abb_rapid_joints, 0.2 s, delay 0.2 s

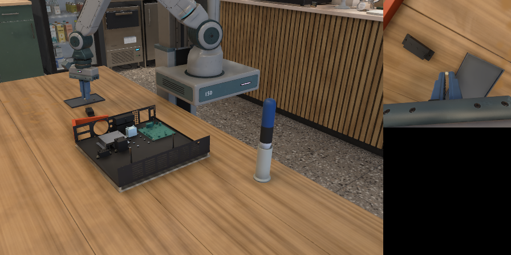R joints 104 42 -19 110 30 32 -87, -174 -428 809, 2 -5 -100, -85 -52 1, 6. Torso joints 500. Base. Camera 1146 -868 1304, -72 54 -43, 59 81 0
MoveAbsJ [104.4,41.7,-19.5,110.2,30.4,31.7,-86.8], vmax, fine, tool0;
g_MoveTo 6.1;
Set_torso [499.8];
Set_base [0.0,0.0,0.0];

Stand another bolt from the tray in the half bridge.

MoveAbsJ [122.5,40.4,-1.3,110.4,32.1,33.1,-117.5], vmax, fine, tool0;
g_MoveTo 0.2;
